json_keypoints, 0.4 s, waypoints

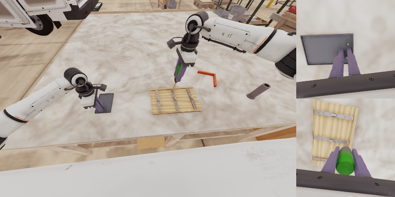R 545 -219 152, 1 2 -100, 100 -2 1, 37. L 460 246 15, 0 0 -100, -100 -7 0, 11. Base. Camera 140 -7 548, 56 -6 -82, -11 -99 0
{"right": {"points": [544.0, -221.7, 271.5, 516.6, -218.6, 151.2, 574.0, -219.5, 151.8]}, "left": {"points": [459.7, 246.0, 135.0, 444.2, 245.3, 15.0, 475.3, 247.6, 15.1]}, "base": [0.0, 0.0, 0.000]}

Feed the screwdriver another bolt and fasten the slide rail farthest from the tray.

{"right": {"points": [544.1, -221.8, 265.5, 520.8, -218.7, 145.5, 568.0, -219.4, 145.6]}, "left": {"points": [459.7, 245.1, 133.1, 449.7, 244.6, 13.1, 469.6, 246.1, 13.1]}, "base": [-0.2, -0.1, 0.000]}
